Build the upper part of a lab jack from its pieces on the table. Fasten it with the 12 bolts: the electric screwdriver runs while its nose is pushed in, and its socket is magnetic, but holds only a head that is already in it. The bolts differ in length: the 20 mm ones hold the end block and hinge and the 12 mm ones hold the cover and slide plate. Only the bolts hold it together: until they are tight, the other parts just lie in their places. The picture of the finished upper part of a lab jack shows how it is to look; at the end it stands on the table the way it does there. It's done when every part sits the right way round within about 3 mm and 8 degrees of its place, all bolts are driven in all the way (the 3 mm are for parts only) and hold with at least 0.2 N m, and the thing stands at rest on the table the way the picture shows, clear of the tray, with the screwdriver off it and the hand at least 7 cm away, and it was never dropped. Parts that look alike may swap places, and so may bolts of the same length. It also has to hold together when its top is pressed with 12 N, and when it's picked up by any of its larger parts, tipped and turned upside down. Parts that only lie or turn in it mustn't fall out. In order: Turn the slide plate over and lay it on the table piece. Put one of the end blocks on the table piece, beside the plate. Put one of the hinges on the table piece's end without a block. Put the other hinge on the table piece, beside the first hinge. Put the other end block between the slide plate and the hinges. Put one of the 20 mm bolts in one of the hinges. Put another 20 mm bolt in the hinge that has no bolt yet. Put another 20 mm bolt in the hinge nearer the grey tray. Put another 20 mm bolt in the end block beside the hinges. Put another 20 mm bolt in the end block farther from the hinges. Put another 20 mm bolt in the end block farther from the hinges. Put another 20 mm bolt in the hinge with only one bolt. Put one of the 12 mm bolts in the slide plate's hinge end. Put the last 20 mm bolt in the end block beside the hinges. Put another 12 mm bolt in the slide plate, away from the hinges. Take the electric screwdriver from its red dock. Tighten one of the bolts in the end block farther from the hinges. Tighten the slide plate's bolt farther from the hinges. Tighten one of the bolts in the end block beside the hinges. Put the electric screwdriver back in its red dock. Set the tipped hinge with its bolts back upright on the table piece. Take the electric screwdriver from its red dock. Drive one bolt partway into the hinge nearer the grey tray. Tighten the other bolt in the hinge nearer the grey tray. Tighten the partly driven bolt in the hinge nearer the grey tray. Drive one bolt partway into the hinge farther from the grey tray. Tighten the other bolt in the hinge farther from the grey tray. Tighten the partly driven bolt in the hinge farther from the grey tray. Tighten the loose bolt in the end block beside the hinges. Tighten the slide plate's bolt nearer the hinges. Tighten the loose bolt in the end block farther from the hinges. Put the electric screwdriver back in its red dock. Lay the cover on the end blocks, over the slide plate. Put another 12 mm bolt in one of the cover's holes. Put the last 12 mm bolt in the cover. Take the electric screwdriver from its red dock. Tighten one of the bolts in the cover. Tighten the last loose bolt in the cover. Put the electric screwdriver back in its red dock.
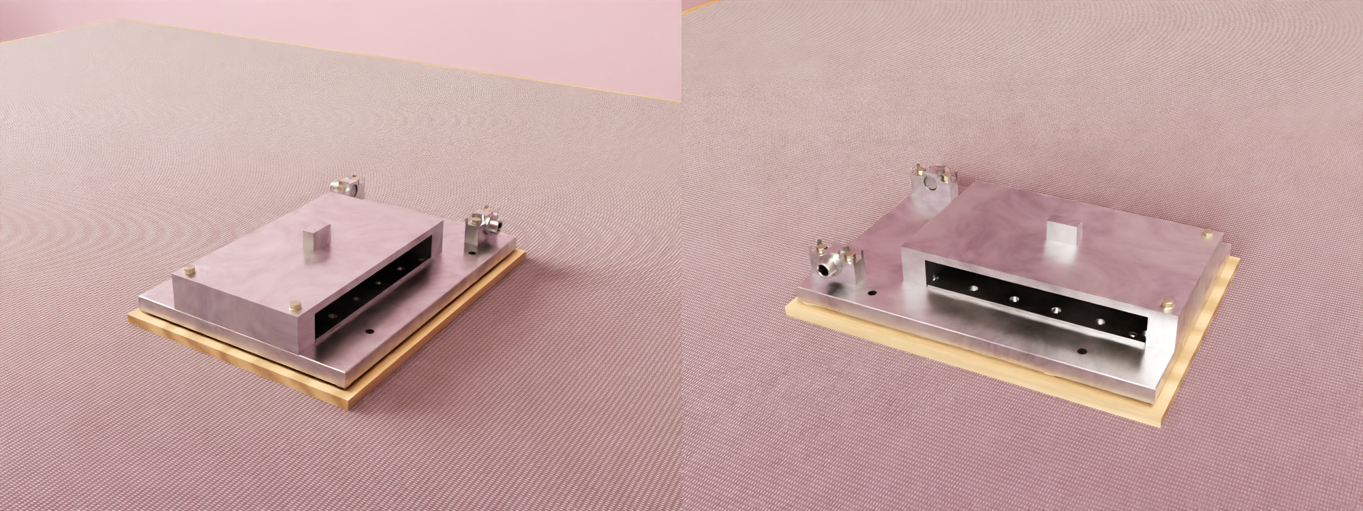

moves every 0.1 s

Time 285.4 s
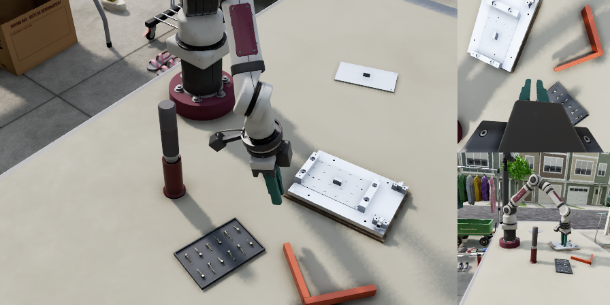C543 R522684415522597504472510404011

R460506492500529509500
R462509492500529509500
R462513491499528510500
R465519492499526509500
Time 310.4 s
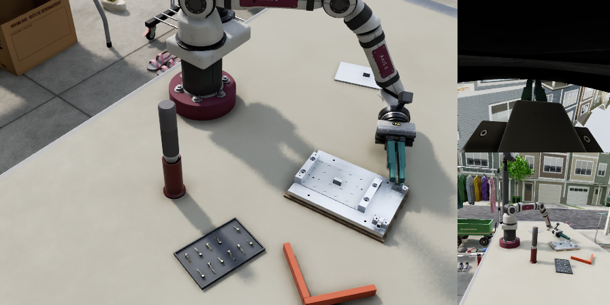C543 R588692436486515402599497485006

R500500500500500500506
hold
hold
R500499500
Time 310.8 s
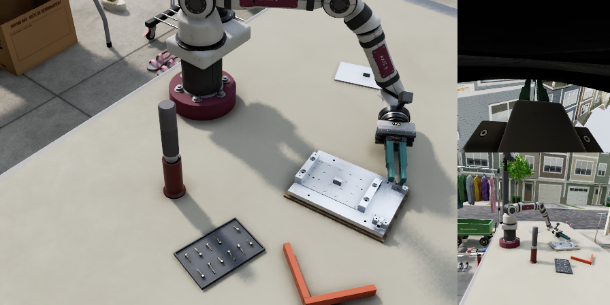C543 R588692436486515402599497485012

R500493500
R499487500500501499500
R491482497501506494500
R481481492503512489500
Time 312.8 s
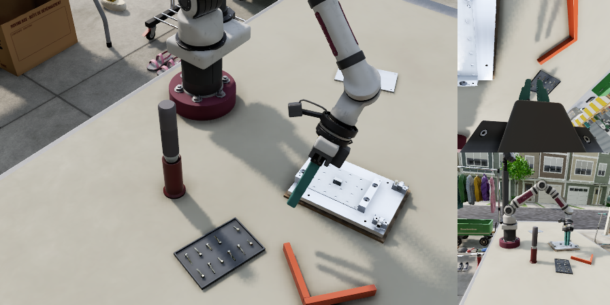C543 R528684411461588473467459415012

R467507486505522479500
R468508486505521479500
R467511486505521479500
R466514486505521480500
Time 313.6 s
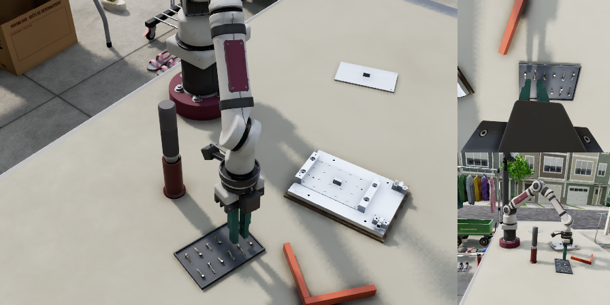C543 R505699401502600495417499444012

R497512500
hold
hold
hold
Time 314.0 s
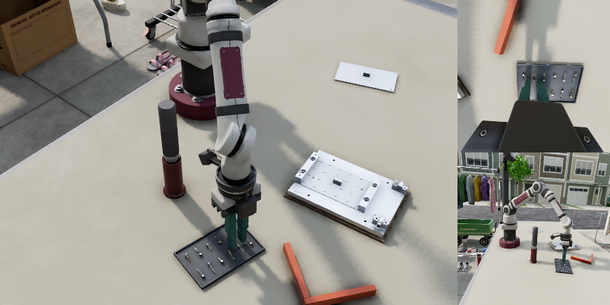C543 R505701402503600495417500444012

hold
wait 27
R500502500
R500506500
R500507499
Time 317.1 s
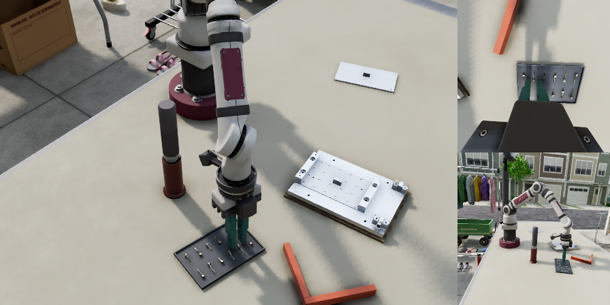C543 R505702402503600495417500444012

R500505499
R500503500
hold
hold
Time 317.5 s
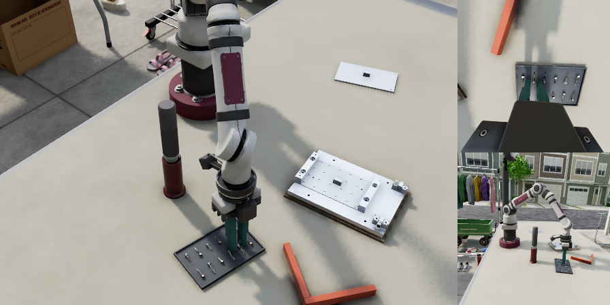C543 R505703401503600495417500444012

R500500500500500500488
hold
hold
hold
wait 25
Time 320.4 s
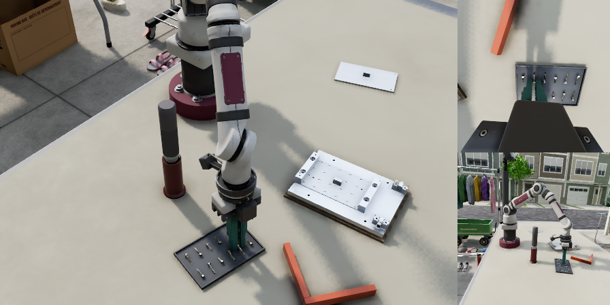C543 R505703401503600495417500444006

R500498500
R500492500
R501482500501500500500
R502471500502502499500
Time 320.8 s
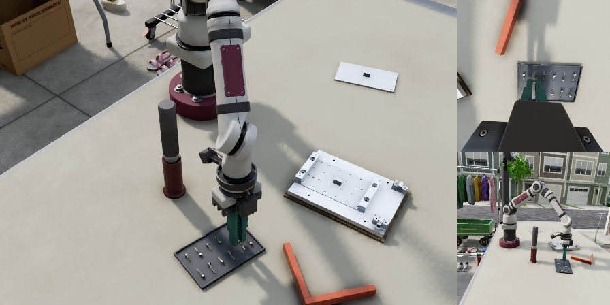C543 R505698401503600496417500444006

R508467502506506498500
R519469504513512495500
R529475505519518493500
R532482505521520491500
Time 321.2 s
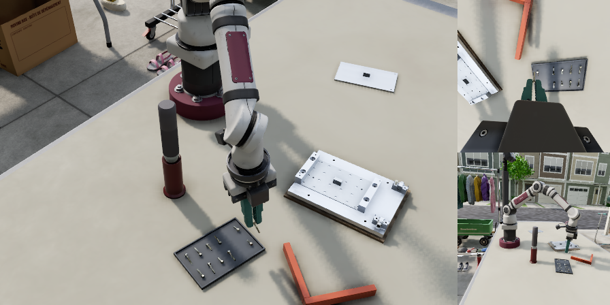C543 R512687403509599511410512459006

R532487505521521491500
R531490506521521491500
R532491506521521491500
R532492507521521490500
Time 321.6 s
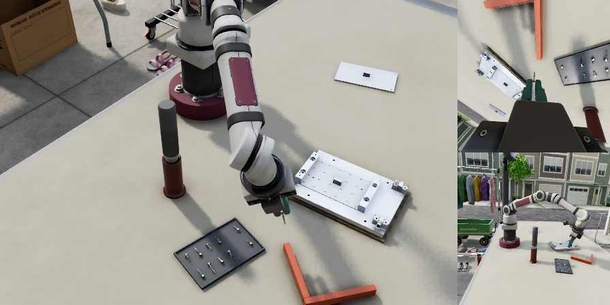C543 R527681406529589536405531498006

R532493508521521490500
R532494507522521490500
R532495506522521491500
R532497506521522491500
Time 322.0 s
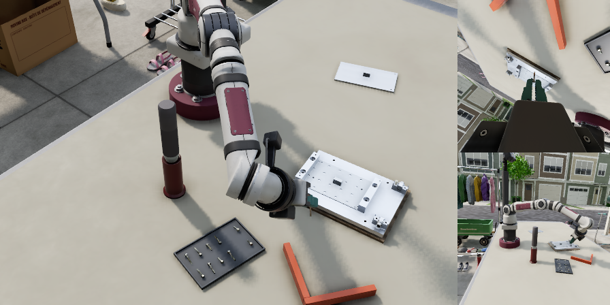C543 R540679409551571549414537536006

R532499506521522491500
R531500505521522491500
R531501505521521491500
R532502505521521491500
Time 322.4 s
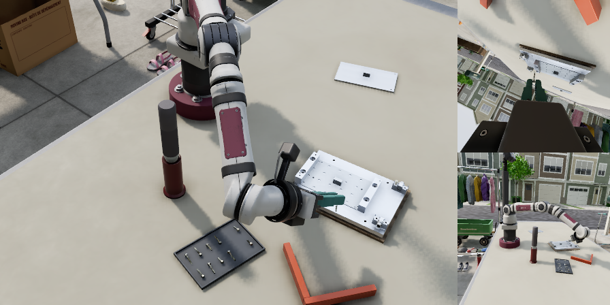C543 R553678412573548548434530569006

R533503505521522491500
R533504504521522491500
R532505504521522492500
R530507503521521492500
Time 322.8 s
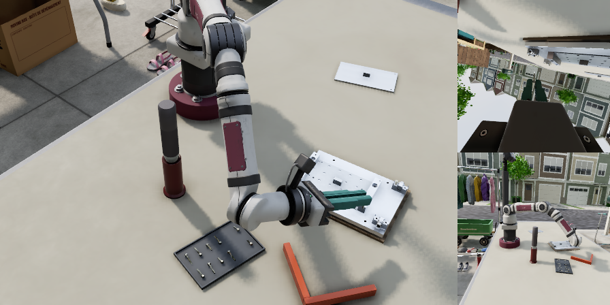C543 R567680414590526534462511592006

R526510503519519493500
R520516503514515494500
R513519502509510496500
R506517501
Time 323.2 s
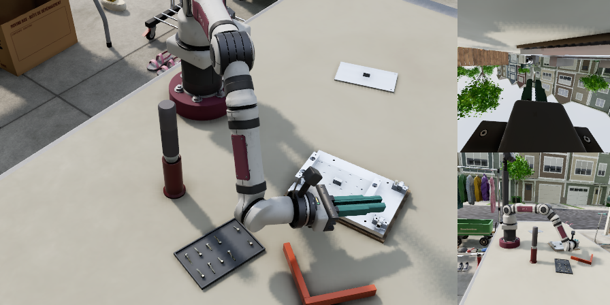C543 R575686415597513521479496598006

R502512500
R500506500
R500502500
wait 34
R500501500
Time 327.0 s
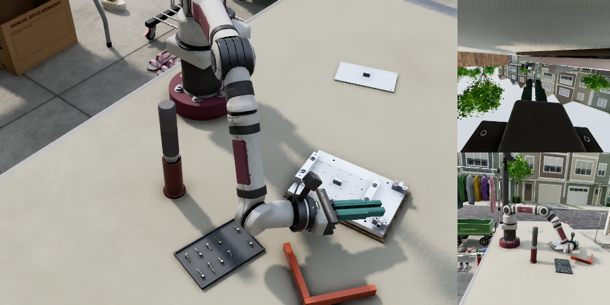C543 R575688415597514521480496598006

R499503500
R499503500
R500503500
R500502500
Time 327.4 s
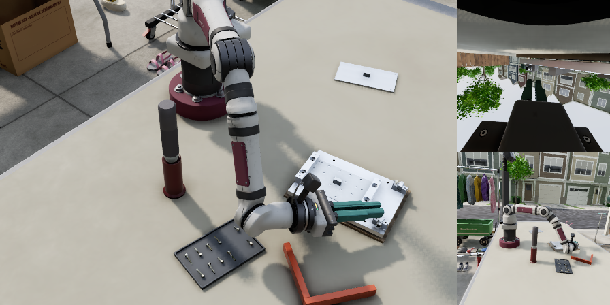C543 R575689415597514521480496598006

R500502500
R500502500
R500503501
R500504501
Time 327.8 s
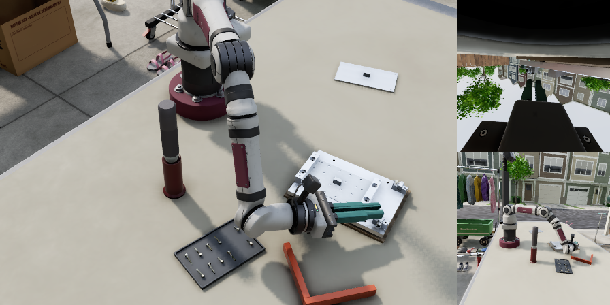C543 R575690415597514521480496598006

R500504500
R500505500
R500505500
hold
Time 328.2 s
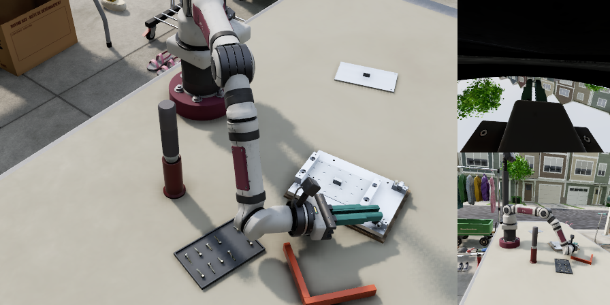C543 R575692415597513521480496598006

R501501500
hold
hold
hold
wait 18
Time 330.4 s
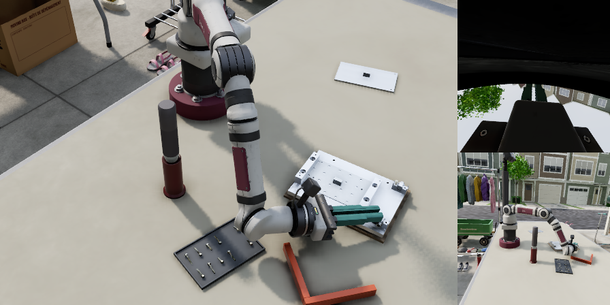C543 R575692415597514521480496598006

R499500499
hold
hold
hold
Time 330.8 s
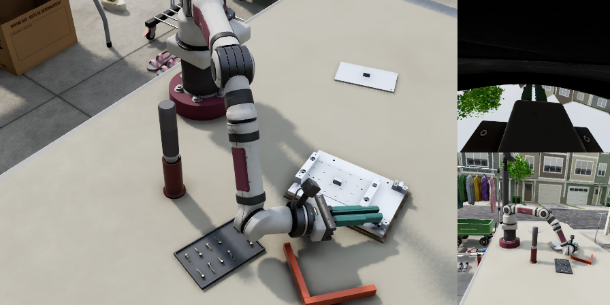C543 R575692415597514521480496598006

hold
hold
hold
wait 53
R500500500500500500515
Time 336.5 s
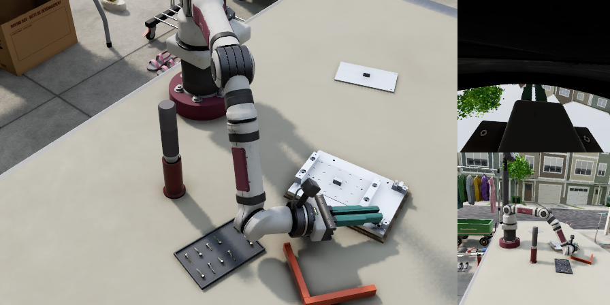C543 R575692415597514521480496598006

R500500500500500500506
hold
hold
hold
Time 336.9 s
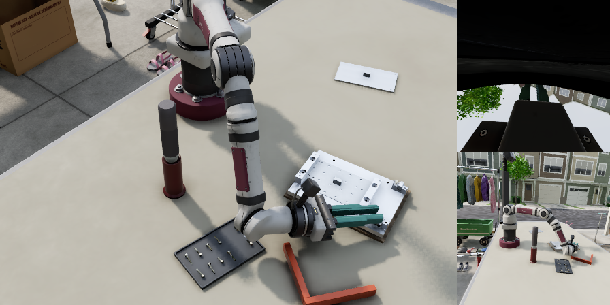C543 R575692415597514521480496598012

R497497499
R493492499
R484487497502502504500
R474485495504506509500
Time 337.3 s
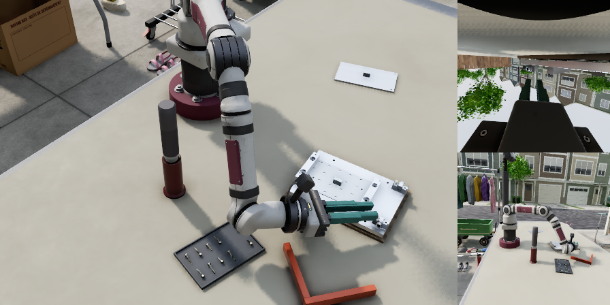C543 R570689414597517518483493598012

R464485494506510515500
R459487494509513520500
R457490494510514523500
R457493493511515524500
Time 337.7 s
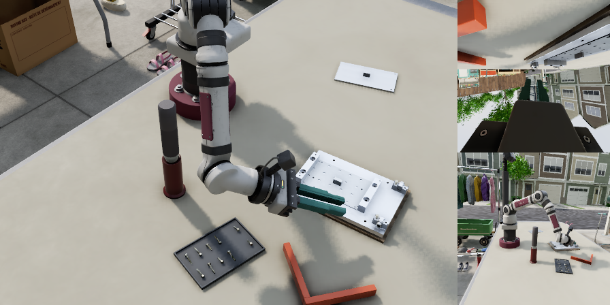C543 R553684411590542503506480598012

R458495493511515525500
R459497494510515525500
R458498494510516525500
R458500493511516525500
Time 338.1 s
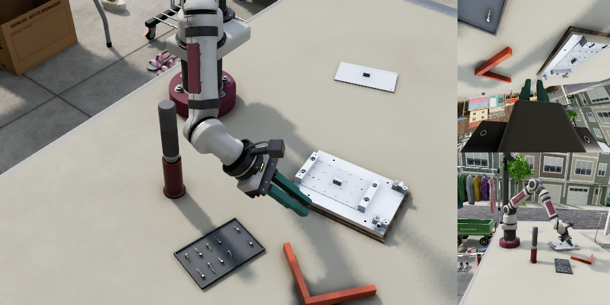C543 R536683408570571494536472589012

R459502493511516525500
R460503492510516525500
R461504492509516525500
R460506493509515525500
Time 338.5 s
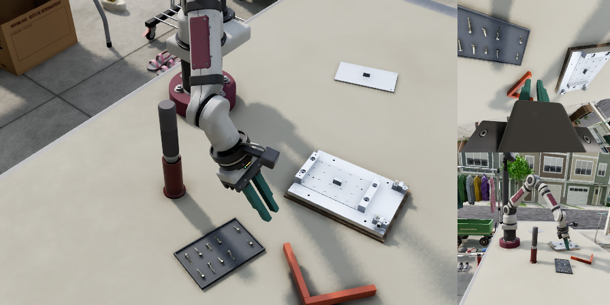C543 R519684405541591493563478574012

R459509493510516525500
R459513492510516525500
R462521492509515524500
R466529493507513521500
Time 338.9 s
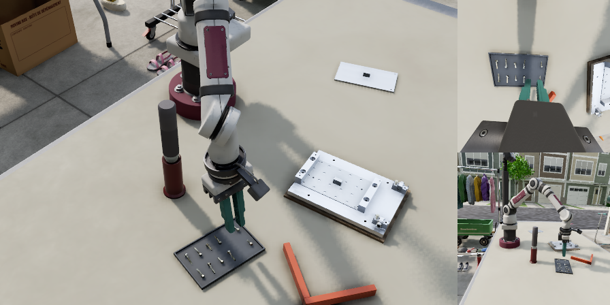C543 R503692402508600502582492556012

R476530496505509515500
R488525498502505508500
R495517499501502504500
hold
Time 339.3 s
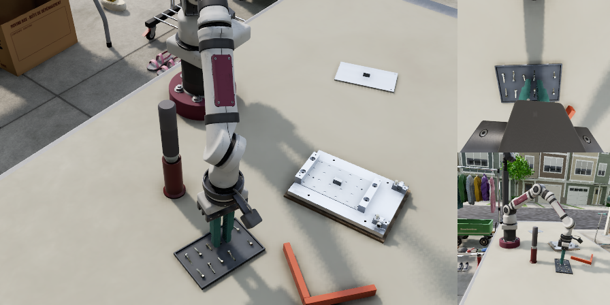C543 R498700402498600505586499551012

hold
hold
hold
hold
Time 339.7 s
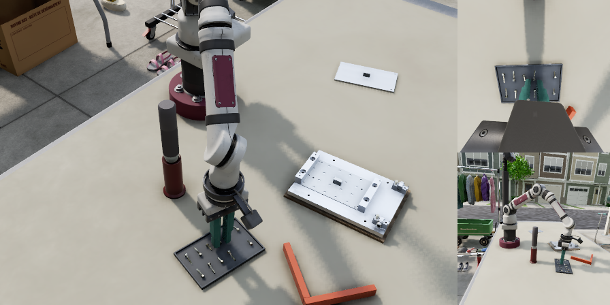C543 R498701401498600505586499551012

hold
hold
hold
hold
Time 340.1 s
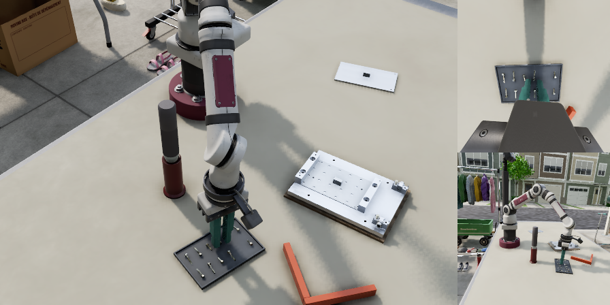C543 R498701401498600505586499551012

hold
hold
hold
hold
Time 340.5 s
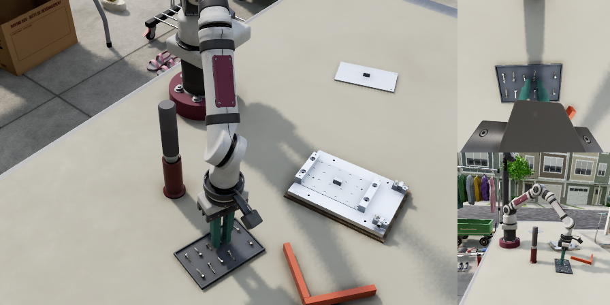C543 R498701401498600505586499551012

hold
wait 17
R500502500
R500505500
R500506500
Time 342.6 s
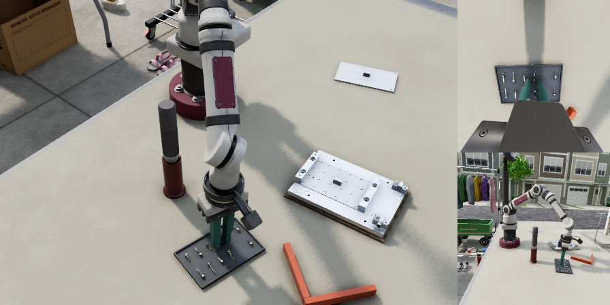C543 R498702401498600505586499551012

R500506500
R500504499
hold
hold
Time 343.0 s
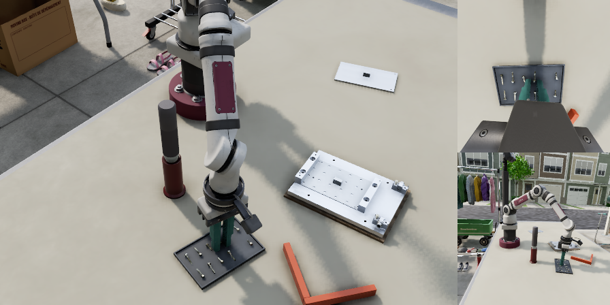C543 R498703401498600505586499550012

R500500501499500500488
hold
hold
hold
